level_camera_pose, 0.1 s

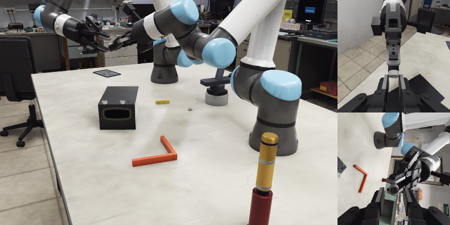R -219 173 1086, 84 25 -47, 22 -97 -13, 32. L -168 180 1058, -78 43 45, 50 0 87, 16. Camera 471, 0 36 93, 100 -1 0
R445543522584525453522403487032 L458545515422543545550500587016

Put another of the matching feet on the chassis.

R446544521584526453522403487032 L458545515422543545550500587000
